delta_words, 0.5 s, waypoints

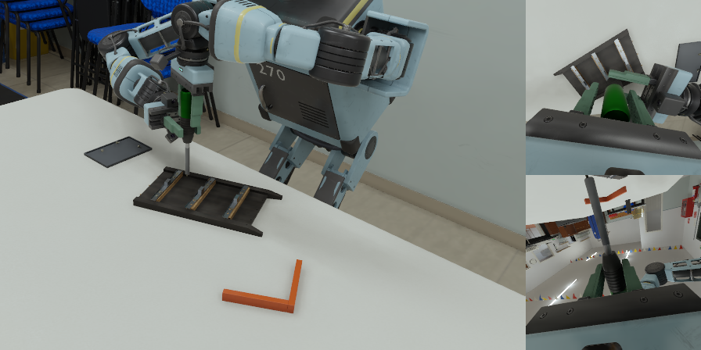R -123 527 1089, 53 0 -85, 85 0 53, 31. L -121 495 1093, -3 100 -2, -52 0 85, 52. Base. Camera 1461, 4 50 87, 100 -8 0

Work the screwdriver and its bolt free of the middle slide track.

R up 1 close 31 L left 3 down 1 near 3 tipaway 1 tipright 2 B500500500
